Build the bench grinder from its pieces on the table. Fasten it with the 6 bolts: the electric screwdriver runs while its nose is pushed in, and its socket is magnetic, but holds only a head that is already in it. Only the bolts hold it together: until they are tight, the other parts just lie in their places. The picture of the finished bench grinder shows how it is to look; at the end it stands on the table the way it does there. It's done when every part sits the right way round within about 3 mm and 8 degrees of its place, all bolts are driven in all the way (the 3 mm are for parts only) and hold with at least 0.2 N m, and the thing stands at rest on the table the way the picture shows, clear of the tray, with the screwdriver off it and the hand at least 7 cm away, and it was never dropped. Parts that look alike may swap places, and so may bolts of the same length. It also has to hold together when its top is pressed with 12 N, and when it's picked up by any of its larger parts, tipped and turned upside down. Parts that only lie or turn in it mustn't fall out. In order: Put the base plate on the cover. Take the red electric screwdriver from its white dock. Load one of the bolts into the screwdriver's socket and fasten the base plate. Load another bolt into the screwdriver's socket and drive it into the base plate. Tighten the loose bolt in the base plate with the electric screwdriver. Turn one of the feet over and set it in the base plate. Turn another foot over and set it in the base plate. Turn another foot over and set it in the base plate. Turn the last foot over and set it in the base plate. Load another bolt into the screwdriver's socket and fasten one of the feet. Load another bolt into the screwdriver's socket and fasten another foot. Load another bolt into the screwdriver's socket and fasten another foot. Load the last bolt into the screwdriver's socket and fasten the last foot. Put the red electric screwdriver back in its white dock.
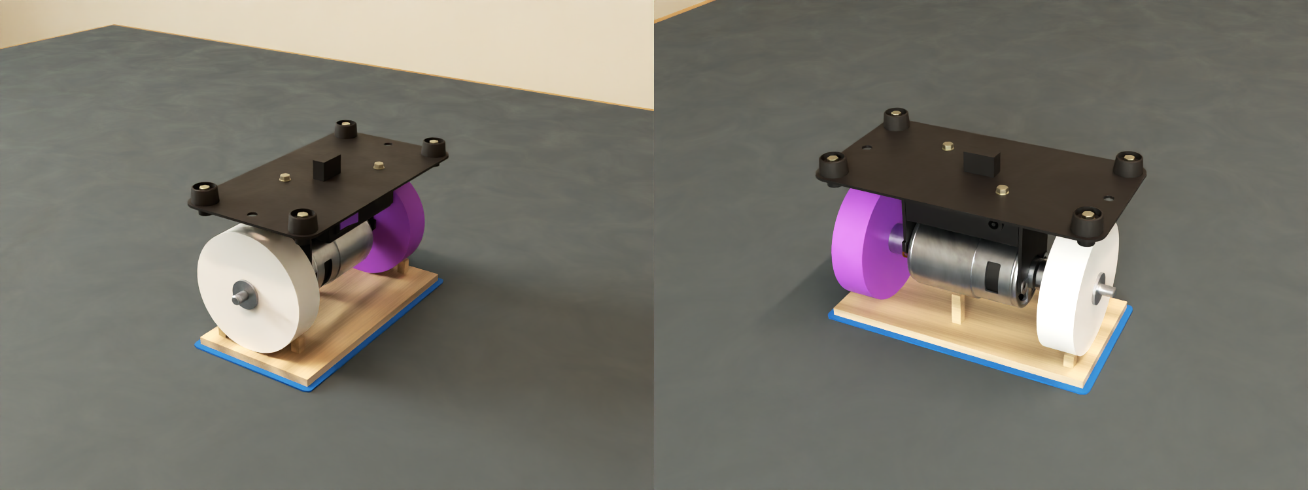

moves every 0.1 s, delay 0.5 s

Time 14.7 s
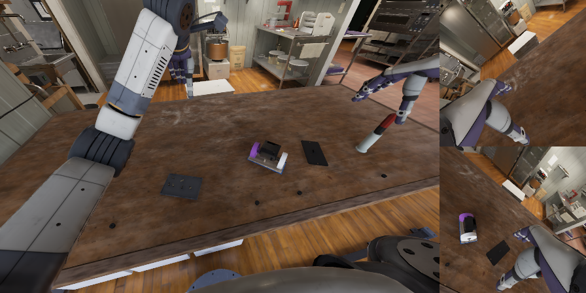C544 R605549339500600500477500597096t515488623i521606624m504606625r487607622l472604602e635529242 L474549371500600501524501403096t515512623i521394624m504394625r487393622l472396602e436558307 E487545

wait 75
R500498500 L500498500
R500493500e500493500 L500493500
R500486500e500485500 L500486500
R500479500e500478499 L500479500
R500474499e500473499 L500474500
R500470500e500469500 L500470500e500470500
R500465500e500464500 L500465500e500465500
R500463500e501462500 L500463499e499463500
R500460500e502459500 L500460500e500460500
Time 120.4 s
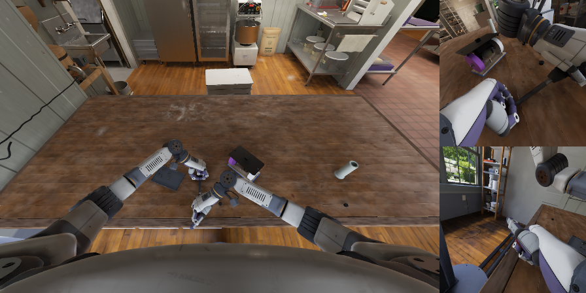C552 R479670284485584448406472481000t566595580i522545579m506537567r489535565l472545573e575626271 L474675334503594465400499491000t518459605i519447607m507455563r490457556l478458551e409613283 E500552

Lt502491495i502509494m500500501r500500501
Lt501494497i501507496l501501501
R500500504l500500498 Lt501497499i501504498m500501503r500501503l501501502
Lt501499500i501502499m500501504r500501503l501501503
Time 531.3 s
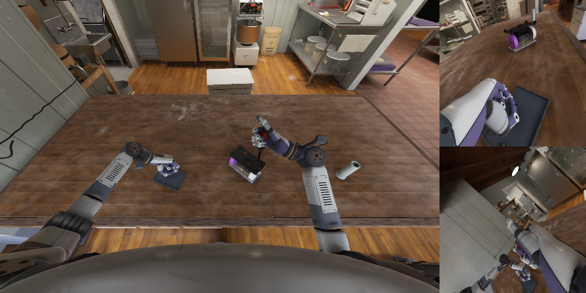C552 R522594330405498470471482594000t568594580i521540574m505533560r488530557l473539569e583630246 L441669338520593468413501450000t518459605i519447607m507455563r490457556l478458551e395614266 E500552

R469526464513481488500 L537511495501512501500
R472529462514481489500 L524512496501508501500
R477532461515481490500 L513511497
R480534462516481491500 L505508499
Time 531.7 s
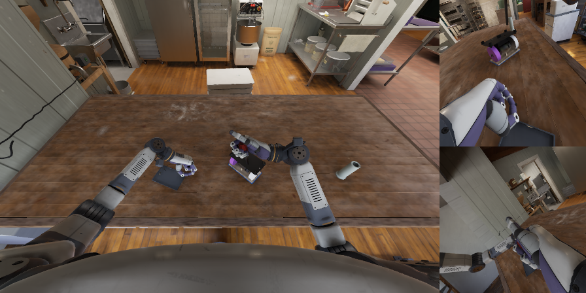C552 R503601315418522448444480580000t568594580i521540574m505533560r488530557l473539569e583629251 L465669336509593464403500476000t518459605i519447607m507455563r490457556l478458551e409617277 E500552

R483538464517481493500e493502499 L502505499
R487541467517481494500
R490544470517481495500 L499502500500500500500
R493545473518481496500
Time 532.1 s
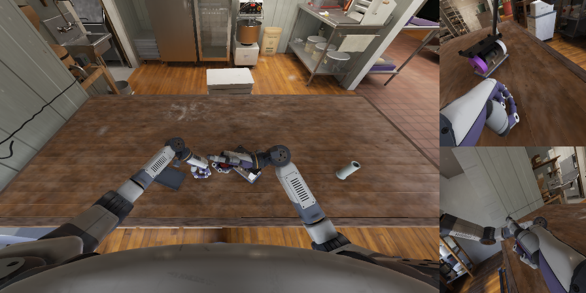C552 R493613301437543435423478560000t568594580i521540574m505533560r488530557l473539569e582629254 L478673334502593464400499491000t518459605i519447607m507455563r490457556l478458551e417618281 E500552

R494547475518481498500
R496550477518481499500
R497550482517482501500
R498549487517483502500
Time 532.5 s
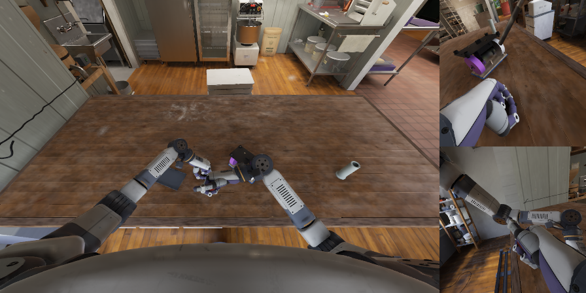C552 R487629287459562433409475533000t568594580i521540574m505533560r488530557l473539569e580630254 L479674334503593464400500491000t518459605i519447607m507455563r490457556l478458551e418618282 E500552

R498543494514486502500
R499535501510490501500
R499525508506494501500
R498518512
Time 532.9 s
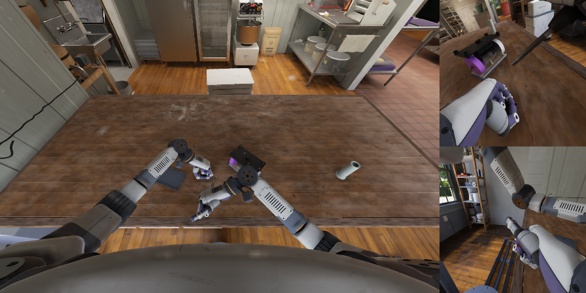C552 R486648278476577440404473503000t568594580i521540574m505533560r488530557l473539569e579630254 L479674334503593464400500492000t518459605i519447607m507455563r490457556l478458551e418618282 E500552

R498512512
R498508510
R499504507
hold
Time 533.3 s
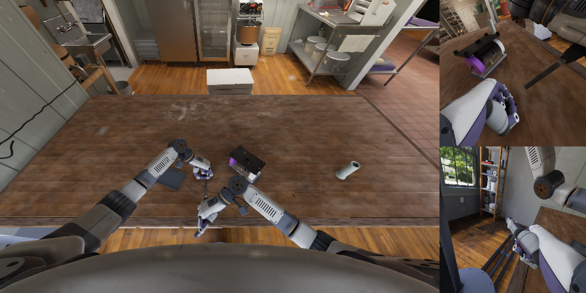C552 R486664276484585450406472482000t568594580i521540574m505533560r488530557l473539569e576630256 L479674334503593464400500492000t518459605i519447607m507455563r490457556l478458551e418618282 E500552

R500500501
hold
R500500500501500500500
hold
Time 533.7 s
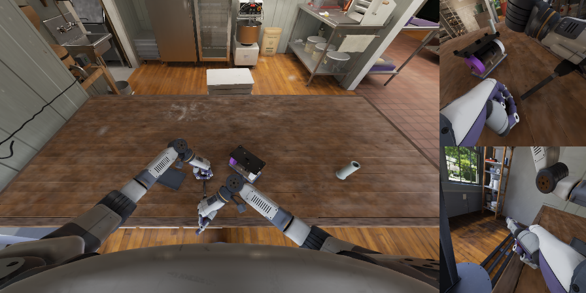C552 R485669280484585451406471481000t568594580i521540574m505533560r488530557l473539569e574630258 L479674334503593464400500492000t518459605i519447607m507455563r490457556l478458551e418618282 E500552

hold
R501501500
hold
R500502500
hold
R499502500
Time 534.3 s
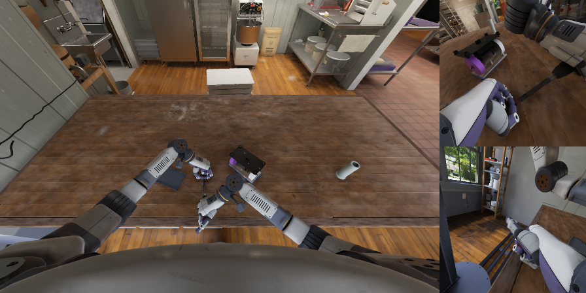C552 R485669281484586451406472481000t568594580i521540574m505533560r488530557l473539569e574630258 L479674334503593464400500492000t518459605i519447607m507455563r490457556l478458551e418618282 E500552

hold
R500502501
R500502501
R500503501
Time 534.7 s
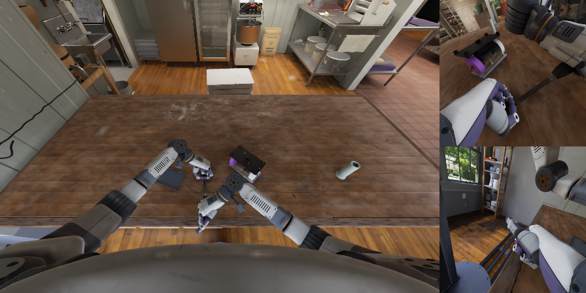C552 R485670281484586451406472481000t568594580i521540574m505533560r488530557l473539569e574630258 L479674334503593464400500492000t518459605i519447607m507455563r490457556l478458551e418618282 E500552

hold
R500502500
R500499501 L500500500500500500500
hold
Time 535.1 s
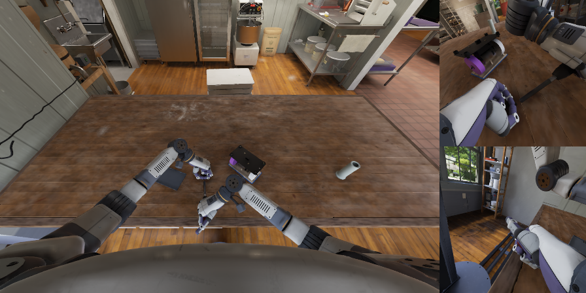C552 R485671281484586451406472481000t568594580i521540574m505533560r488530557l473539569e574630258 L479674334503593464400500492000t518459605i519447607m507455563r490457556l478458551e418618282 E500552

hold
hold
hold
hold
hold
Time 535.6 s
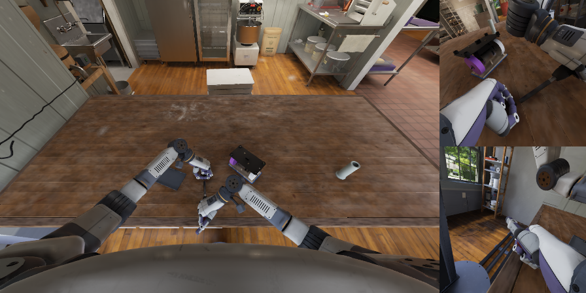C552 R485671281484586452406472481000t568594580i521540574m505533560r488530557l473539569e574631258 L479674334503593465400500492000t518459605i519447607m507455563r490457556l478458551e418618282 E500552

hold
Lt501487492
L500501500t502487492
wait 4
Li503515488
hold
hold
L500501500
hold
Le504502498
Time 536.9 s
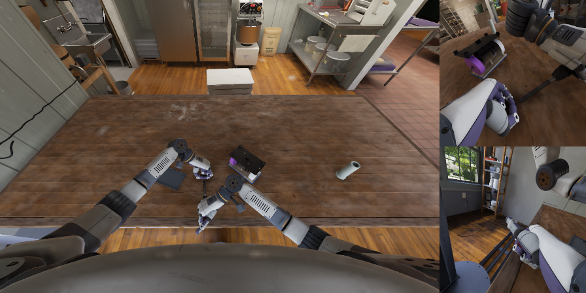C552 R485671281484586451406472481000t568594580i521540574m505533560r488530557l473539569e574630258 L479674334503593464400500492000t518459605i519447607m507455563r490457556l478458551e418618282 E500552

hold
hold
hold
hold
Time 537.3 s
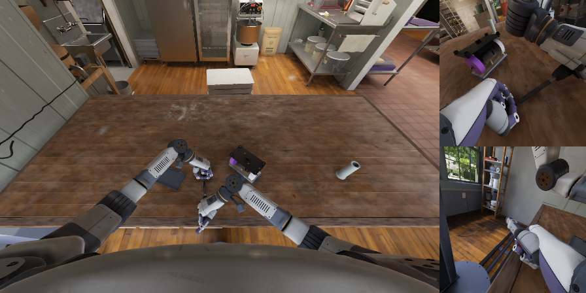C552 R485671281484586451406472481000t568594580i521540574m505533560r488530557l473539569e574631258 L479674334503593464400500491000t518459605i520447607m507455563r490457556l478458551e418618282 E500552

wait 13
R499500503
R498500507
R497499509
R497499509
R498500509
R499500510
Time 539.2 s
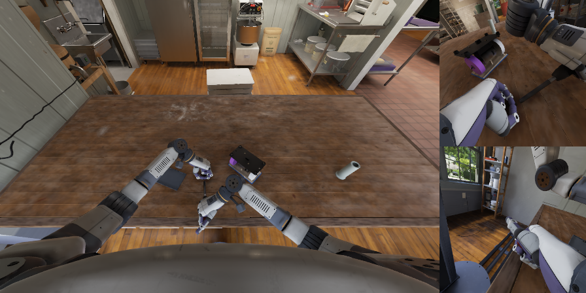C552 R485671281484586451406472481000t568594580i521540574m505533560r488530557l473539569e574631258 L479675334503593464400500491000t518459605i520447607m507455563r490457556l478458551e419619281 E500552

hold
R500500504 Li503515488
R500500502 L501502498
R500500503 Lt502487493
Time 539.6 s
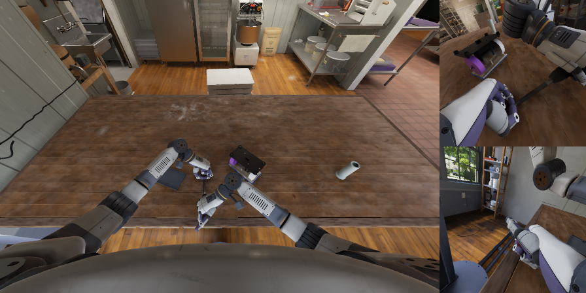C552 R484671283484586451406472481000t568594580i521540574m505533560r489530557l473539569e572630260 L479675335503593465400500491000t518459605i520447607m507455563r490457556l478458551e419619281 E500552

hold
R500500505
hold
hold
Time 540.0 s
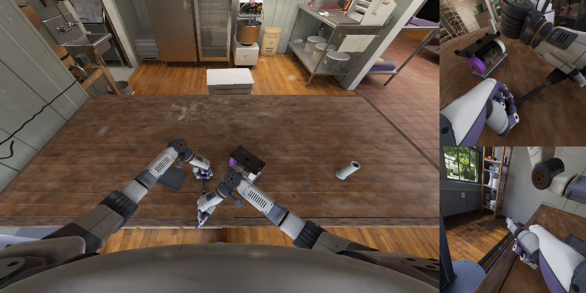C552 R483671285484586451406472481000t568594580i521540574m505533560r489530557l473539569e571630261 L479675335503593464400500491000t518459605i519447607m507455563r490457556l478458551e419618281 E500552

R500499504 Lt502489494i503514489
Lt502489495i503513490
Lt502491496i503512491l501500501
R500500504 L500502497t502493497i502510492m500500501r500501501
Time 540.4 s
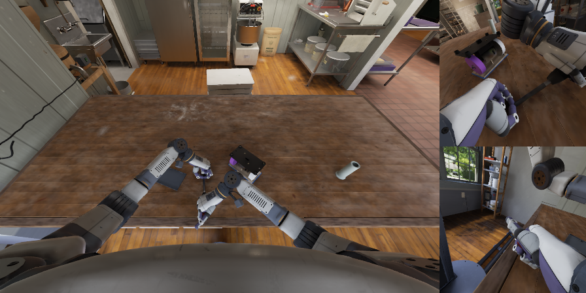C552 R483672285484586452406472481000t568594580i521540574m505533560r489530557l473539569e571630261 L479675335503593465400500491000t518459605i519447607m507455563r490457556l478458551e419618282 E500552

Lt502495498i502508493m500500502r500501502l501501502
Lt501498500i501505495m500501503r500501502l501501502
R500499504 Lt501499501i501504497m500501503r500501503l501501502
Lt501500501i501503498m500501504r500501503l500501503
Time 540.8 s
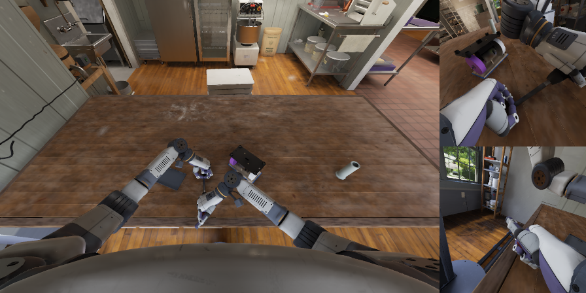C552 R483671285484586452406472481000t568594580i521540574m505533560r489530557l473539569e571630261 L479675335503593465400500491000t517459605i519447607m507455563r490457556l478458551e419618282 E500552

Lr500501503
R500500503e502499505 Lm500500503
R500500502 Li500504498l501500501
R501499500 Lt500499500i500503498l500500501
